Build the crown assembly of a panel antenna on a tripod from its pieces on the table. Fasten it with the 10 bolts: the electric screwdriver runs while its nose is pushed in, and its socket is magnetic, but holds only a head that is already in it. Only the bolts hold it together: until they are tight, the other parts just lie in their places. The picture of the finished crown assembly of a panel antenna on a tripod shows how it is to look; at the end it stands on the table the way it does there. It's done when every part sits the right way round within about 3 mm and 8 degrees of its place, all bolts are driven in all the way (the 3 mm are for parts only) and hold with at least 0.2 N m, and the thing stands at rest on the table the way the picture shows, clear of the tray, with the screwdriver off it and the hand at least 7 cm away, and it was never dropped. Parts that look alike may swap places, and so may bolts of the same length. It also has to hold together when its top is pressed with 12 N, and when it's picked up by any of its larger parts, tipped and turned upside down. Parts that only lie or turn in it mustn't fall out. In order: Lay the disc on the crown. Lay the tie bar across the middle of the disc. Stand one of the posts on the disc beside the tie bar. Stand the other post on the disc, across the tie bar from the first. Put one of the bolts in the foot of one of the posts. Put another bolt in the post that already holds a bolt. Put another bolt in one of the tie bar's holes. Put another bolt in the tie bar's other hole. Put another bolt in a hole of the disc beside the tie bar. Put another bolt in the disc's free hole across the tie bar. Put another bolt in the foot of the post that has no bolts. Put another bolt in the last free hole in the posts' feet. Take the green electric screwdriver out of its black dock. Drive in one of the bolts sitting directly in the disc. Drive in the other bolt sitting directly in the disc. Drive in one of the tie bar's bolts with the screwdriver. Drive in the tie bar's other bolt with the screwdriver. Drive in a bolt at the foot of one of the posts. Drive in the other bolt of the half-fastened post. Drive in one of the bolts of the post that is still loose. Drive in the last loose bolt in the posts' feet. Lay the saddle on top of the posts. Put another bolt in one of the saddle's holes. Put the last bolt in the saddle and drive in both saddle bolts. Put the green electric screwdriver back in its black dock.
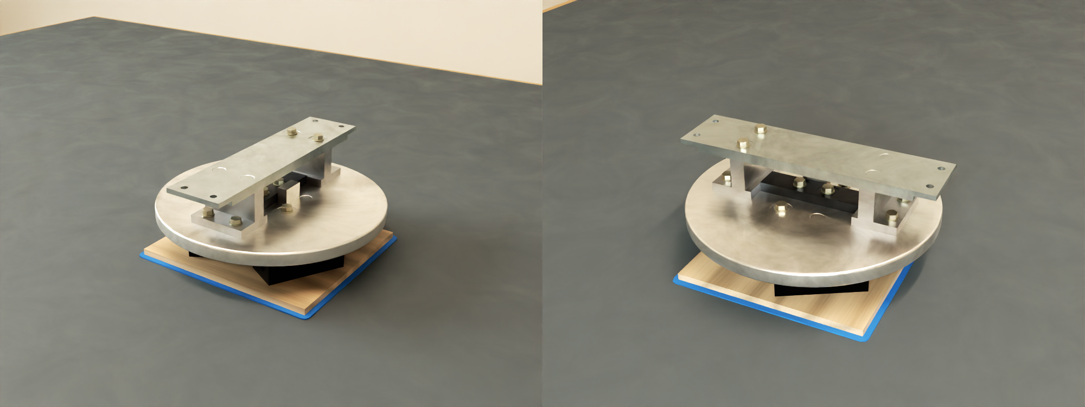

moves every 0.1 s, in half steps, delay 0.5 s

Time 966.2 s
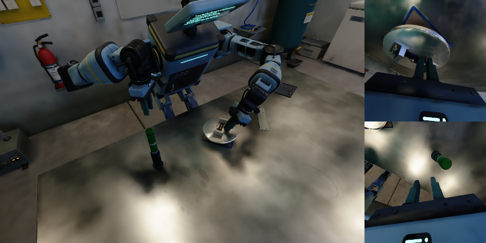C543 R460608381499600500478500402028e391581403 L542658401450586495510500400008e605599472

hold
L502502501
L500502500
hold
hold
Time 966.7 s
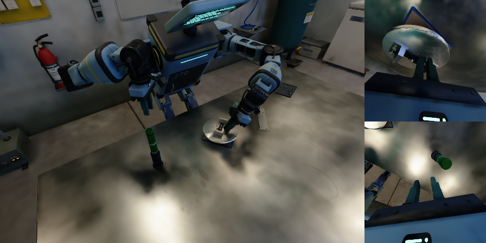C543 R460608381499600500478500402028e391581403 L542658401450586496510501400008e605600471

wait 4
L498502499
L498504499
hold
L500504500
L500502500500500500515
L500502500500500500504
